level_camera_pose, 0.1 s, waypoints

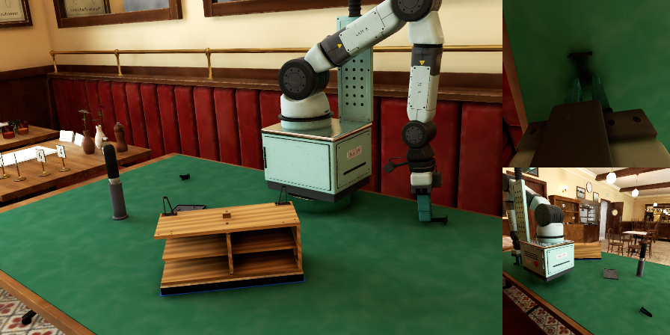R 425 553 1244, 7 99 -11, -40 -7 -91, 22. Camera 573, -2 30 95, 100 8 0
R606638561507599489460493409022

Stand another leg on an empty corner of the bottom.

R607640561
